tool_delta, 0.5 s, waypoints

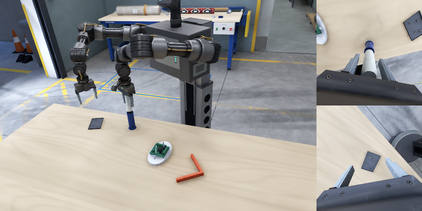R -493 713 1293, 0 100 0, 82 0 57, 92. L -223 688 1174, 1 100 0, -64 0 76, 56. Base. Camera 865, -4 52 85, 100 7 0

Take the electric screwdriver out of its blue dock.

R500500500 L500499508500500500460 B500500500
